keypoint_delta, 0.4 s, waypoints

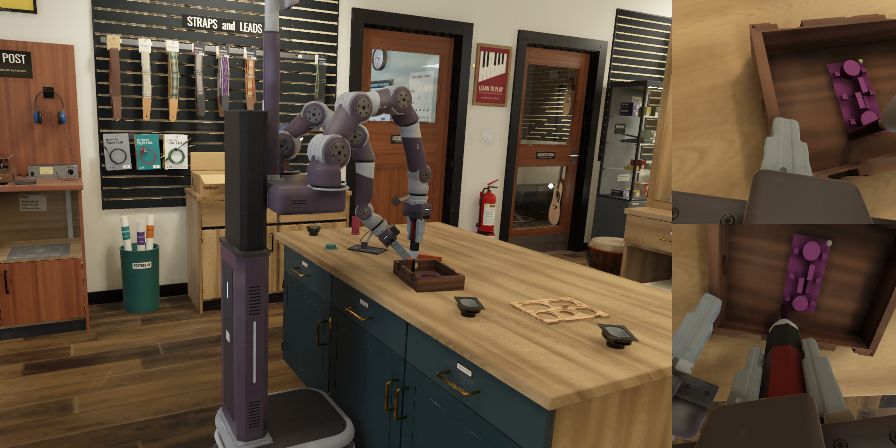R 290 399 1839, 0 100 -1, 56 0 -83, 32. L 271 485 1923, 70 71 -8, -11 0 -99, 0. Base. Camera 554, 1 19 98, 100 -3 0

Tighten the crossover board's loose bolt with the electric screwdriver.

R500502500518501475483501526 L500501500499502500499502500
